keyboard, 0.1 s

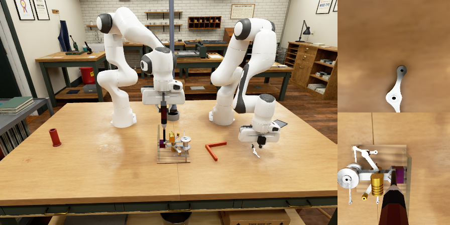R -29 394 848, -1 100 0, -100 -1 -2, 28. L 467 622 864, 0 100 0, 100 0 -5, 34. Camera 674, -1 43 90, 100 1 0

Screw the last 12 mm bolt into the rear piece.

R> f2 x28
